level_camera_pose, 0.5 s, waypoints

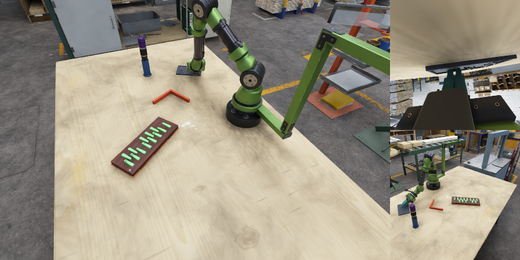R 0 648 1137, -9 58 81, -99 0 -11, 6. Camera 1430, 1 72 70, 100 -1 0
R500662534491558581401500489006

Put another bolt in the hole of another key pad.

R493651523488566574401501484000
